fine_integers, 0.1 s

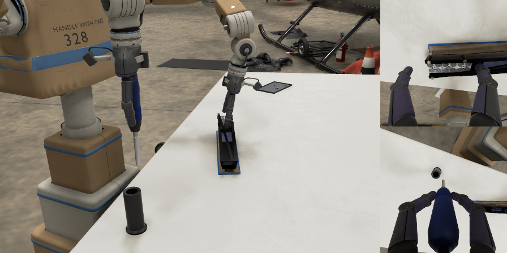R 428 -262 261, -3 1 -100, -45 89 3, 26, tips 0 -22 146, 0 21 146. L 388 269 67, -23 -11 -97, 46 -89 0, 126, tips 0 74 146, 0 -74 147. Base. Camera 953 -918 558, -47 80 -37, 87 49 -6
42798,-26152,26101,7266,-30280,-307,2608,0,-2184,14602,0,2084,14618,38837,26895,6687,29768,7184,-3822,12610,0,7392,14642,0,-7395,14665,0,0,0

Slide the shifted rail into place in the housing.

42803,-26147,26186,7256,-30295,-303,1100,0,-642,14005,0,-370,13610,38763,26856,6686,29798,7090,-3831,12561,0,7492,14542,0,-7381,14704,-1,1,0
